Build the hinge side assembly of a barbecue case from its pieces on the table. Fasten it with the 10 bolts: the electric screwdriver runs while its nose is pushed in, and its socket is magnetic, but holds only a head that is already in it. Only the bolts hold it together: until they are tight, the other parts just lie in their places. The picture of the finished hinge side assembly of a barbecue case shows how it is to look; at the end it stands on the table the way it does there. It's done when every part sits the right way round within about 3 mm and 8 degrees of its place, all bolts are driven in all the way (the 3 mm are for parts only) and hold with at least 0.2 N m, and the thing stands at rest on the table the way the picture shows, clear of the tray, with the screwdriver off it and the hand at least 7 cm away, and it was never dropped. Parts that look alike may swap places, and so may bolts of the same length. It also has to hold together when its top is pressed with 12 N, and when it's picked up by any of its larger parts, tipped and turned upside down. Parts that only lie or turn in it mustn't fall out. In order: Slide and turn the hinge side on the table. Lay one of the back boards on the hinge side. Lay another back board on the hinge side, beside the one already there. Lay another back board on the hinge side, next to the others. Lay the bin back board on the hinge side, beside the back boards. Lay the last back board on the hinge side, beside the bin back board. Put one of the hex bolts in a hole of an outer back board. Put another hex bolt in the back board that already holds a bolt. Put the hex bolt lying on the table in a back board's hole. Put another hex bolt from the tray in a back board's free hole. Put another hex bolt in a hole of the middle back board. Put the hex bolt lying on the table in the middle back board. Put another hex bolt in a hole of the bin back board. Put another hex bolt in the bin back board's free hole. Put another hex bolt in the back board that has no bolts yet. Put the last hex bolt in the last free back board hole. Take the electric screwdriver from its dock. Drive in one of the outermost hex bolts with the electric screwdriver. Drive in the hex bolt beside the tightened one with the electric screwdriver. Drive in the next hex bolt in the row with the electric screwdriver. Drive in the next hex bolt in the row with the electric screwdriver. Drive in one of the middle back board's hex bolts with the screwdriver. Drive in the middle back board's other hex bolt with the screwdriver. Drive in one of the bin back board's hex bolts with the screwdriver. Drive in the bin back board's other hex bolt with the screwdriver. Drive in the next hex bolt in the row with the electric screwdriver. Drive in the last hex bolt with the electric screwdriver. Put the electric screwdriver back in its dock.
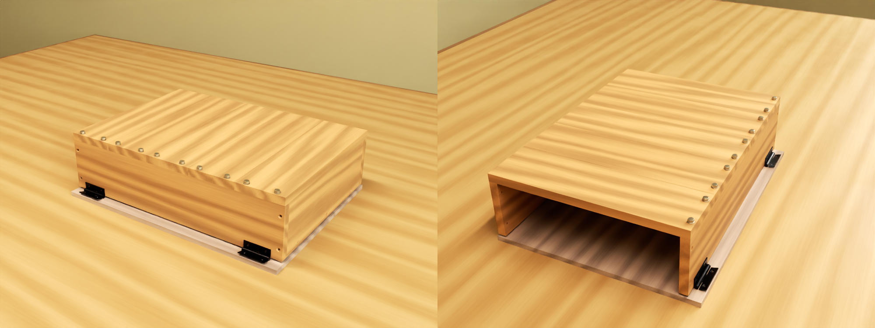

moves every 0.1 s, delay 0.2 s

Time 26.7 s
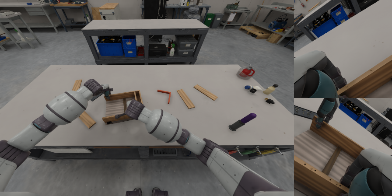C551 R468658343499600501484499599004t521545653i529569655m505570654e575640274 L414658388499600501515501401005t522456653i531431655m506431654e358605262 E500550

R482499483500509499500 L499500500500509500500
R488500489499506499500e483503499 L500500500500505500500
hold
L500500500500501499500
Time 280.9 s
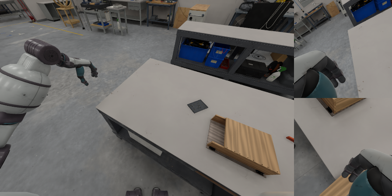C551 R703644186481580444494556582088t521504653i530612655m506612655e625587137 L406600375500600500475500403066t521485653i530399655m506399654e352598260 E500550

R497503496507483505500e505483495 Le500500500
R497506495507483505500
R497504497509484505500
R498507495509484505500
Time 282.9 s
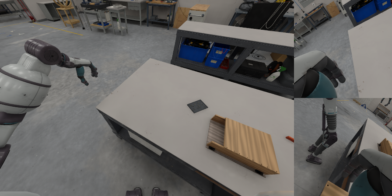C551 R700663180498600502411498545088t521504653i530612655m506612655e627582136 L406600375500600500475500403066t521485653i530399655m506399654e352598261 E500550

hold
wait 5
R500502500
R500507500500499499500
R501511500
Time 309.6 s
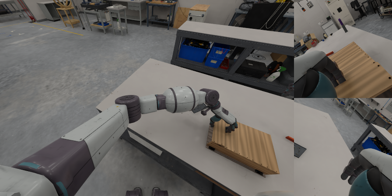C551 R700600333499600500473499596073t521511653i530605655m505605655e667570209 L616650315519597487415523547056t521481653i530405654m506404654e476598316 E500550

hold
hold
hold
hold
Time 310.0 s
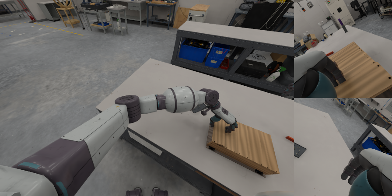C551 R700600333499600500473499596073t521511653i530605655m505605655e666570209 L616650315519597487415523547056t521481653i530405654m505404654e476598316 E500550

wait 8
L500498500
L501497500
hold
L502499499
hold
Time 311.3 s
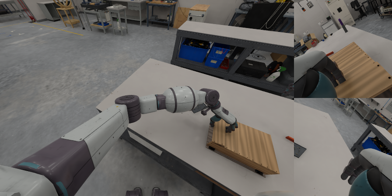C551 R700600333499600500473499596073t521511653i530605655m505605655e666570209 L616649315519597487415523547056t521481653i530405654m505404654e476597316 E500550

hold
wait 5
L499500500
hold
L499501500
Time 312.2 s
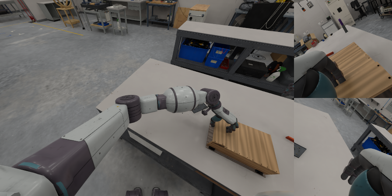C551 R700600333499600500473499596073t521511653i530605655m505605655e666570209 L616649315519597487415523547056t521481653i530405654m505404654e476597316 E500550

L500502500
L500503500
hold
L500503499m501505500
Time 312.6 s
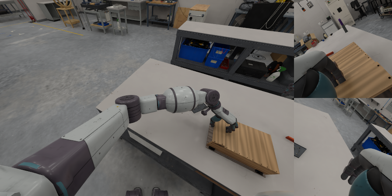C551 R700600333499600500473499596073t521511653i530605655m505605655e667570209 L616650315519597487415523547056t521481653i530405654m505404654e476598316 E500550

hold
L500500500
hold
Lm500505499
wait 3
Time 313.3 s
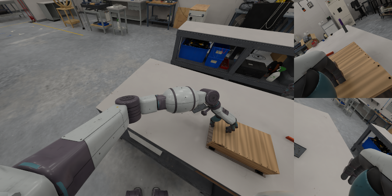C551 R700600333499600500473499596073t521511653i530605655m505605655e667570209 L616650315519597487415523547058t521482653i530404654m506404654e476598316 E500550

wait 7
Lt500491499i500505499m500503499
Lt500499500i500501500m500501500
Lt500501500i500499500m500499500
hold
Lt500501500i500499500m500498500
Li500499500
Lt500504500i500496500m500494500
hold
Lm500493501
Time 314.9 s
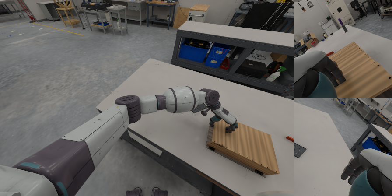C551 R700600333499600500473499596073t521511653i530605655m505605655e667570209 L616650315518597487415523547062t521485653i530402654m506403654e476598316 E500550

Lt501500500m500499501
Lt500499500m500501500
hold
Lt500499500
hold
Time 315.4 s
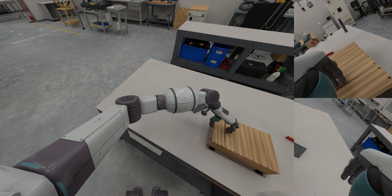C551 R700600333499600500473499596073t521511653i530605655m505605655e666570209 L616650315519597487415523547067t521486653i530399654m506399654e476598316 E500550

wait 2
L501500499
L502500499
L503500498
L503499498
L503499498
L503500499t500498500
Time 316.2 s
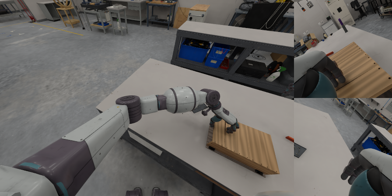C551 R700600333499600500473499596073t521511653i530605655m505605655e667570209 L617650315519597487415523547067t521486653i530399654m506399654e477598316 E500550

L502500499
hold
Lt500495499
L499498500
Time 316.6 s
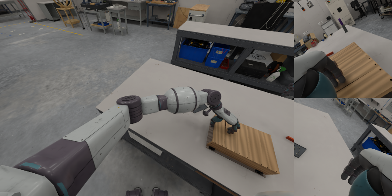C551 R700600333499600500473499596073t521511653i530605655m505605655e667570209 L618649314518597487415522547069t521489653i530399654m506399654e478598316 E500550

L498494501t501494499
L497488502t501495500e495492507
L497481502e494480513
L497474502t500497501e494474516
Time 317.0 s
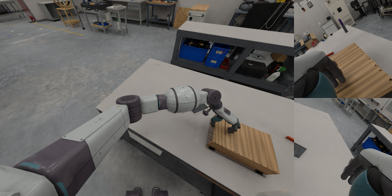C551 R700600333499600500473499596073t521511653i530605655m505605655e666570209 L617647315519597487415523547065t521485653i530399654m506399654e476596317 E500550

L498475502t500500501
L499487500t500502500
Lt500503500
hold
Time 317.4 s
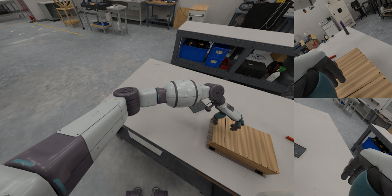C551 R700600333499600500473499596073t521511653i530605655m505605655e667570209 L616638315519597487415522547064t522483653i530399654m506399654e475589321 E500550

hold
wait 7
L502500502
L511501509
L521503518
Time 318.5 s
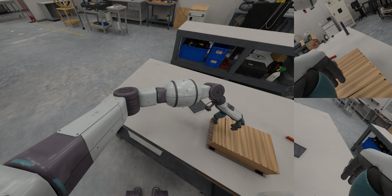C551 R700600333499600500473499596073t521511653i530605655m505605655e667570209 L616638315519597487415523547066t522485653i530399654m506399654e475589321 E500550

L529504524
L532505528e542489489
L534505528e546482488
L531503526e545473490
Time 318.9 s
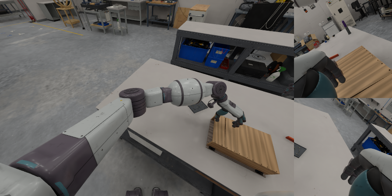C551 R700600333499600500473499596073t521511653i530605655m505605655e667570209 L625640323518597486415523547066t522485653i530399654m506399654e489587317 E500550

L520502516e528467499
L507500508
Le498489505
L498500501
